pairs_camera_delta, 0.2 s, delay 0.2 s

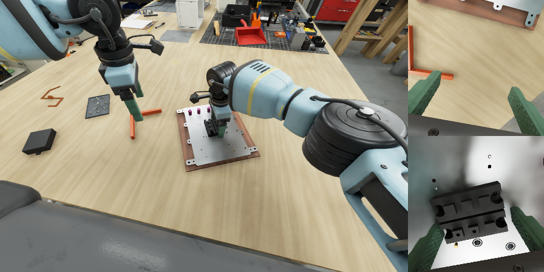R 52 -42 600, 0 60 80, -22 -78 59, 89. L -180 -88 420, 0 61 79, 23 77 -60, 90. Base. Head 12 52. Camera 479, 0 -61 -79

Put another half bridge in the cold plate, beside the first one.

R: position x=+2 y=-21 z=-29 rotation rx=-0.3 ry=+0.1 rz=-0.1 grip=+1 | L: position x=+0 y=+0 z=-1 | base forward=+0 left=+0 turn_left=+0.0 | head pan=-0.1 tilt=+0.0
